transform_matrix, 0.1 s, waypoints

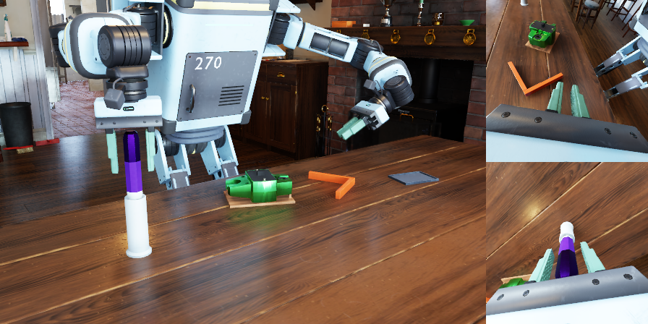R 585 -493 175, -1 0 -100, -37 -93 0, 52. L 452 196 122, -26 -78 -56, -95 32 0, 16. Base. Camera 1346 -773 405, -79 54 -28, 57 82 0
right matrix: 0.930 -0.367 -0.013 0.585 -0.367 -0.930 0.003 -0.493 -0.013 0.002 -1.000 0.175; gripper: 0.052
left matrix: -0.181 -0.948 -0.261 0.452 -0.535 0.317 -0.783 0.196 0.825 -0.002 -0.565 0.122; gripper: 0.016
base: 0.000 0.000 0.000

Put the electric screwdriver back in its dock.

right matrix: 0.931 -0.365 0.000 0.585 -0.365 -0.931 0.002 -0.493 -0.001 -0.002 -1.000 0.218
left matrix: -0.176 -0.948 -0.264 0.452 -0.532 0.318 -0.785 0.195 0.828 0.002 -0.560 0.122
